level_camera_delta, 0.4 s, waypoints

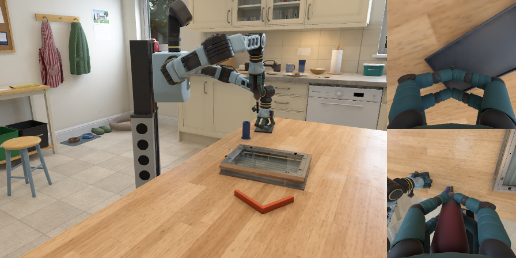R 293 209 1367, 12 97 23, -39 26 -88, 7, tips 19 -12 129, 19 12 129, -19 12 129, -19 -11 129. L 391 480 1585, 0 100 0, 77 0 64, 0, tips 19 6 108, 19 -4 108, -19 -5 108, -19 6 108. Base. Camera 485, 0 28 96, 100 1 0

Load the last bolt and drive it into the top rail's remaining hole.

R500499500500500500493t499511495i503482491m503483491r503520490 L484501478500555500500t500496497i500506495m500508494r500492494 B500500500
